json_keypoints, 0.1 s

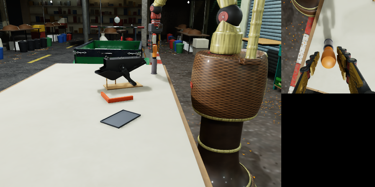R 406 -399 180, -1 0 -100, 91 41 -1, 50. Base. Camera 457 1288 400, 3 -95 -31, -100 -3 1
{"arm": {"points": [406.5, -399.2, 300.0, 373.4, -413.0, 180.2, 437.7, -384.5, 179.8]}, "base": [0.0, 0.0, 0.000]}

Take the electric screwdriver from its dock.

{"arm": {"points": [406.9, -398.6, 299.6, 387.3, -407.1, 179.8, 424.3, -390.8, 179.4]}, "base": [0.0, -0.1, 0.000]}
